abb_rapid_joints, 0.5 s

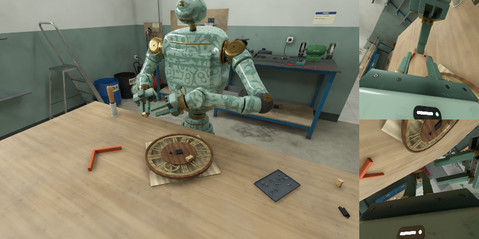R joints 28 25 -38 129 40 -75 63, 493 -44 174, 69 54 -47, -40 84 37, 16. L joints 51 43 -61 120 66 -34 130, 481 8 189, 40 -85 -35, -59 5 -80, 39. Torso joints 286. Base. Camera 1098 503 578, -75 -45 -49, -50 86 -1
T_ROB_R: MoveAbsJ [28.2,25.4,-38.5,129.0,40.2,-74.7,63.4], vmax, fine, tool0;
T_ROB_R: g_MoveTo 16.0;
T_ROB_L: MoveAbsJ [51.1,43.0,-61.1,119.6,66.0,-34.4,129.6], vmax, fine, tool0;
T_ROB_L: g_MoveTo 39.4;
Set_torso [286.2];
Set_base [0.0,0.0,0.0];

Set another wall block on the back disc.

T_ROB_R: MoveAbsJ [28.3,25.3,-38.5,128.9,40.2,-74.7,63.4], vmax, fine, tool0;
T_ROB_R: g_MoveTo 0.0;
T_ROB_L: MoveAbsJ [51.1,43.0,-61.1,119.5,66.2,-34.3,129.4], vmax, fine, tool0;
Set_base [-1.1,82.2,-0.1];
